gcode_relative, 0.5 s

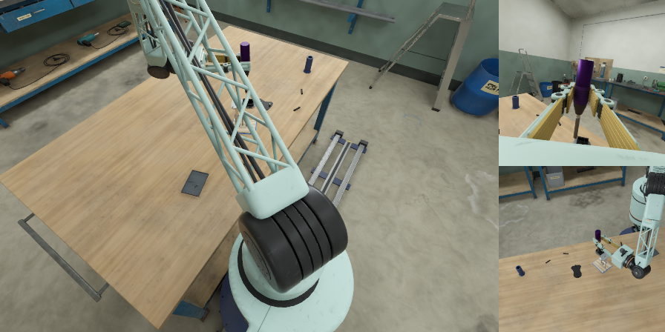R 495 -563 329, -84 -55 1, -55 84 0, 36. Base. Camera 18 149 825, 31 -49 -81, -84 -54 0

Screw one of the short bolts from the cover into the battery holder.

G91 G1 X-6.1 Y18.6 Z-9.3 A0.0 B-0.1 C-0.7 S24.2
